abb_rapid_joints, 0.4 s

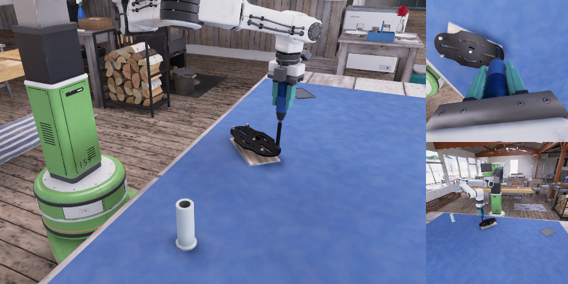R joints 42 101 -102 95 -79 77 -26, 809 49 200, -1 0 -100, 97 -25 -1, 34. Torso joints 386. Base. Camera 1021 -912 557, -37 81 -46, 91 42 0
MoveAbsJ [42.1,100.8,-101.9,94.6,-79.5,77.3,-25.6], vmax, fine, tool0;
g_MoveTo 34.2;
Set_torso [386.4];
Set_base [0.0,0.0,0.0];

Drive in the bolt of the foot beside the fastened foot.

MoveAbsJ [42.0,100.5,-102.2,94.7,-79.9,76.9,-25.4], vmax, fine, tool0;
g_MoveTo 0.0;
